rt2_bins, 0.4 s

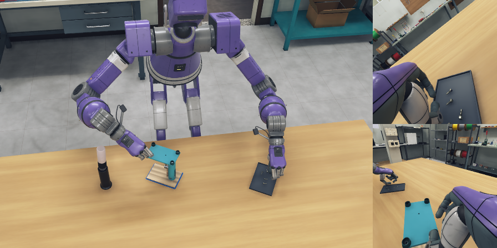R 499 -197 169, -23 49 -84, 88 48 3, 15, tips 17 26 106, 17 68 107, 6 44 74, -10 41 66. L 590 304 27, 16 -2 -99, -98 11 -16, 2, tips 18 -34 106, 19 -59 108, 7 -44 74, -10 -40 66. Base. Camera 1502 -246 1362, -68 13 -72, 17 99 3

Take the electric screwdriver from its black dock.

0 130 90 163 155 134 111 215 128 128 128 128 128 128 128 128 128 128 128 128 128 128 128 128 128 128 248 128 128 128 128 128 128 128 128 128 128 128 128 128 128 128
